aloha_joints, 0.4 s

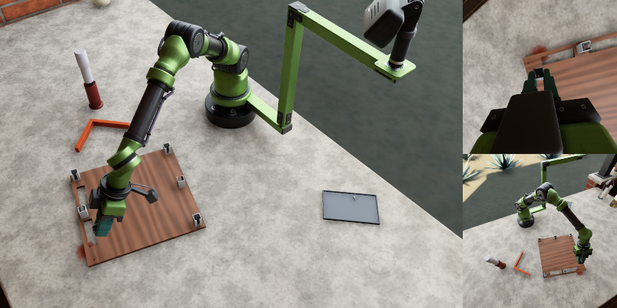R joints -26 45 0 77 -36 47 51, 556 208 79, 42 -9 -90, -34 -94 -6, 18. Camera 659 857 970, -41 -54 -74, -79 61 0
[-0.458, 0.787, -0.005, 1.337, -0.635, 0.827, 0.884, 0.20]

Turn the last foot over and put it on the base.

[-0.720, 0.927, -0.296, 1.340, -0.852, 0.571, 1.302, 0.00]
